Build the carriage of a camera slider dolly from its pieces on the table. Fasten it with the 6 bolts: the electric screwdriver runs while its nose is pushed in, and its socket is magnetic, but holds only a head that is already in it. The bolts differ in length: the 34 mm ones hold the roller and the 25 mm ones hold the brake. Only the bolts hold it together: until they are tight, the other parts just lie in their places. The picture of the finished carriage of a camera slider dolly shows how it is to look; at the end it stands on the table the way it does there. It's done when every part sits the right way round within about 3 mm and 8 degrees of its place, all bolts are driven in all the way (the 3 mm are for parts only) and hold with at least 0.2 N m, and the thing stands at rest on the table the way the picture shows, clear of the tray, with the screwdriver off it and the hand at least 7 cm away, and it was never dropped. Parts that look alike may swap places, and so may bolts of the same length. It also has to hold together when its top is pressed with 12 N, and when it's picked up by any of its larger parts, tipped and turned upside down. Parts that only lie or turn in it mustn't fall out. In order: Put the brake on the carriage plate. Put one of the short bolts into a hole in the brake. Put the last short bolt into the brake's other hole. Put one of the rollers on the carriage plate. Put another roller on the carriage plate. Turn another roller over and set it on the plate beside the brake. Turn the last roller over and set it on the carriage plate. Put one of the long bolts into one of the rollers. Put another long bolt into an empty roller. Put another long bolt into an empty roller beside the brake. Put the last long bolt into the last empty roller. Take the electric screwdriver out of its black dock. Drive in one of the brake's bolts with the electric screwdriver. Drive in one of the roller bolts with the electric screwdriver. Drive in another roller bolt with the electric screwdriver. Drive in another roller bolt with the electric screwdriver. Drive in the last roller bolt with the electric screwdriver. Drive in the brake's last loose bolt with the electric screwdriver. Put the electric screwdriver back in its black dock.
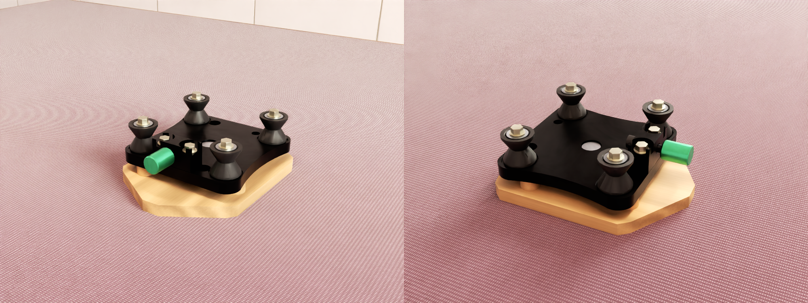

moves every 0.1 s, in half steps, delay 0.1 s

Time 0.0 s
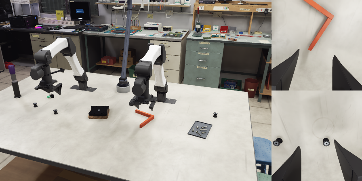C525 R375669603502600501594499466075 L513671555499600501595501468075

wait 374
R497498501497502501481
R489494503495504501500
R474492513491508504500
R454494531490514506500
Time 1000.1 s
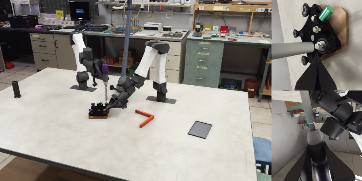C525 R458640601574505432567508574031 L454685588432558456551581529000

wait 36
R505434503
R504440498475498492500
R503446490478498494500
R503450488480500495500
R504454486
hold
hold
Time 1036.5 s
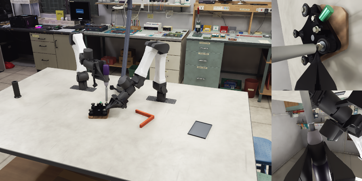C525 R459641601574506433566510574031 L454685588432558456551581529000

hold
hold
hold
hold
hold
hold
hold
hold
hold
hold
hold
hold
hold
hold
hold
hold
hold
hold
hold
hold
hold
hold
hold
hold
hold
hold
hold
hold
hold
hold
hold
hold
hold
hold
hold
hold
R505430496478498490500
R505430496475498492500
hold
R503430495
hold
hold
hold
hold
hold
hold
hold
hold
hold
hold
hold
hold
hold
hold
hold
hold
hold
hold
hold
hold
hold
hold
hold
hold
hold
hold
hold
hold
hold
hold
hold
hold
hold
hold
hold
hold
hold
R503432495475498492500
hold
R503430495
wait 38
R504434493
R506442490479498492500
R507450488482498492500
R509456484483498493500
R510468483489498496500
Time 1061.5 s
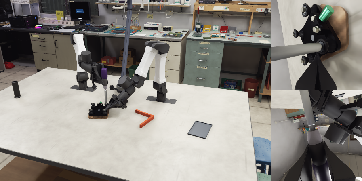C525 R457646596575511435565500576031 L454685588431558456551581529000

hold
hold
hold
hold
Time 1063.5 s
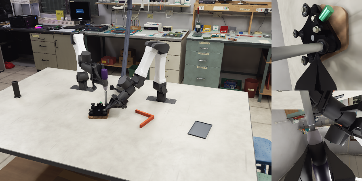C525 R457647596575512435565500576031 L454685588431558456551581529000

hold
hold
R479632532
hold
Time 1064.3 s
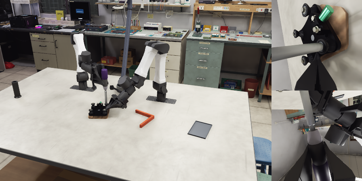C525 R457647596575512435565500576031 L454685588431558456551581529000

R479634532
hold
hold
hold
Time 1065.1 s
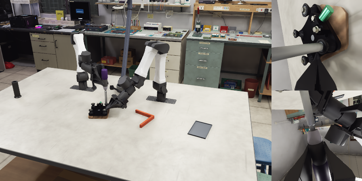C525 R457647596575512435565500576031 L454685588431558456551581529000

hold
hold
hold
hold
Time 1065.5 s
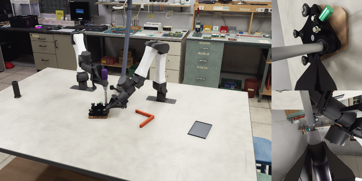C525 R457647596575512435565500576031 L454685588431558456551581529000

hold
hold
hold
hold
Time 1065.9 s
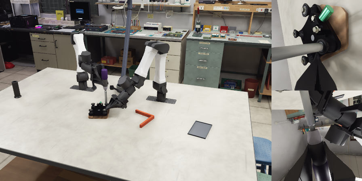C525 R457647596575512435565500576031 L454685588431558456551581529000

R479630532
R487582522531502514500
R497514510507500504500
R502462504490498497500
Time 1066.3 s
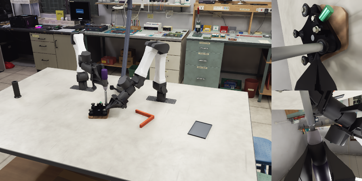C525 R457647596575512435565500576031 L454685588431558456551581529000

R504422500477498491500
R505408496469498489500
R505396496466498487500
R504384498462498485500
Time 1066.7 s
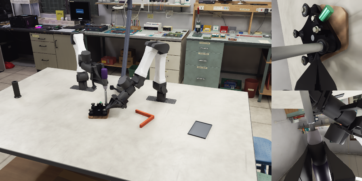C525 R457645596575511435565501576031 L454685588431558456551581529000

R502374501458498485500
R502366501456498484500
R501360503453498482500
R501362503
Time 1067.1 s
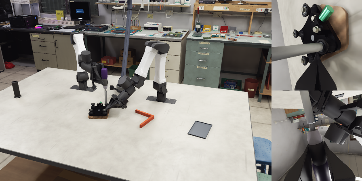C525 R457644596575510435565501576031 L454685588431558457551581529000

hold
hold
hold
hold
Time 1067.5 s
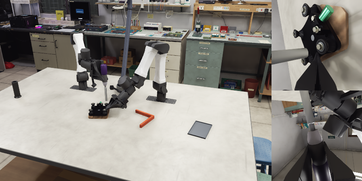C525 R457639597576504435565505576031 L454685588431558457551581529000

hold
hold
hold
hold
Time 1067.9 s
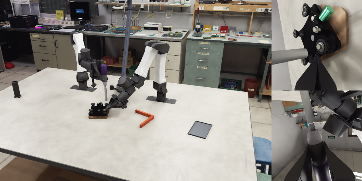C525 R457639597576504435565505576031 L454685588431558457551581529000

hold
hold
hold
hold
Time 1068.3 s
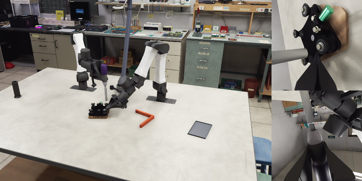C525 R457639597576504435565505576031 L454685588431558457551581529000

hold
hold
hold
hold
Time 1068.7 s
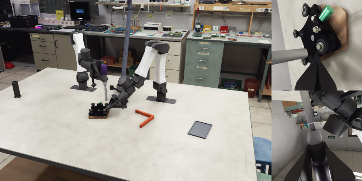C525 R457639597576504435565505576031 L454685588431558457551581529000

hold
hold
hold
hold
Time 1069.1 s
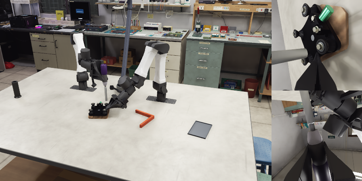C525 R457639597576504435565505576031 L454685588431558457551581529000

hold
hold
hold
hold
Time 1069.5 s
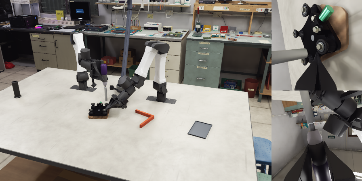C525 R457639597576504435565505576031 L454685588431558457551581529000

hold
hold
hold
hold
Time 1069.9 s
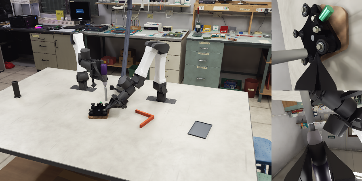C525 R457639597576504435565505576031 L454685588431558457551581529000

hold
hold
hold
hold
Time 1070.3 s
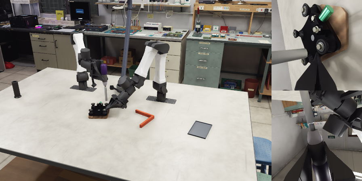C525 R457639597576504435565505576031 L454685588431558457551581529000

hold
hold
hold
hold
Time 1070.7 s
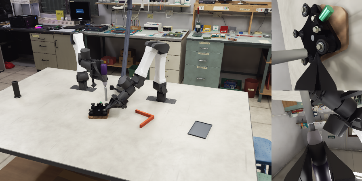C525 R457639597576504435565505576031 L454685588431558457551581529000

hold
hold
hold
hold
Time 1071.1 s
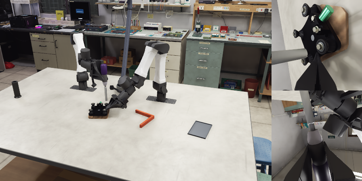C525 R457639597576504435565505576031 L454685588431558457551581529000

hold
hold
hold
hold
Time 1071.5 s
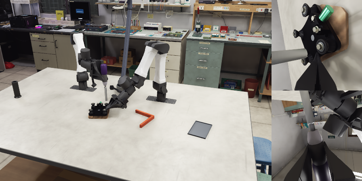C525 R457639597576504435565505576031 L454685588431558457551581529000

hold
hold
hold
hold
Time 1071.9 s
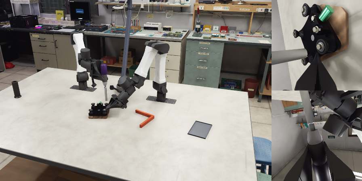C525 R457639597576504435565505576031 L454685588431558457551581529000

hold
hold
hold
hold
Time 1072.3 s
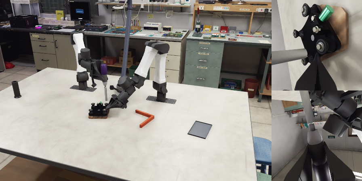C525 R457639597576504435565505576031 L454685588431558457551581529000

hold
hold
hold
hold
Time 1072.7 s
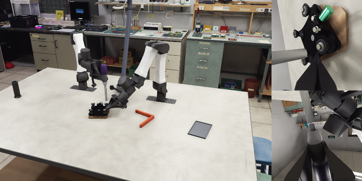C525 R457639597576504435565505576031 L454685588431558457551581529000

R505408499
R510414503470490492500
R517422507473480495500
R517436515479468499500
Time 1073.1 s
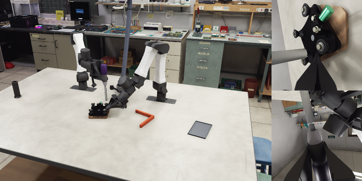C525 R457639597576504435565505576031 L454685588431558457551581529000

R511450516486460504500
R498458511492458505500
R485468503498460508500
R474470494499464506500
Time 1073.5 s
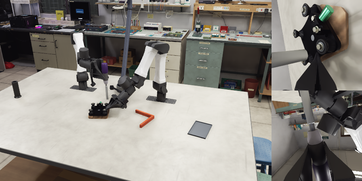C525 R458638599582505443557505582031 L454685588431558457551581529000

R467466485497470505500
R468464479493476500500
R476468477491482499500
R486486485
